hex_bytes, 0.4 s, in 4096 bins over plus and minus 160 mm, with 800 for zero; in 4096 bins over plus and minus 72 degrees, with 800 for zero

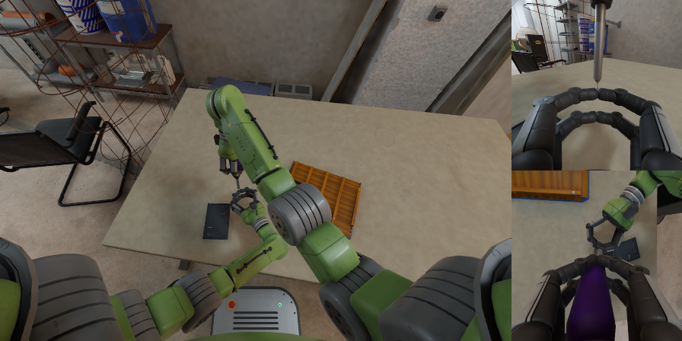R -68 591 404, 2 100 -7, -35 -6 -94, 0, tips 20 -5 143, 18 7 144, -18 11 145, -18 -19 146. L -66 754 400, -52 11 85, 85 0 52, 0, tips 18 7 130, 18 -6 130, -18 -6 130, -18 6 130. Base. Head 0 56. Camera 1586, 0 83 56, 100 0 0

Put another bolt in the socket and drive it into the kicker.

800800800800800800FF480080080080080080080080080080080080080E7FD800800800800FFA800800800800800800800800800800800800800800800800800
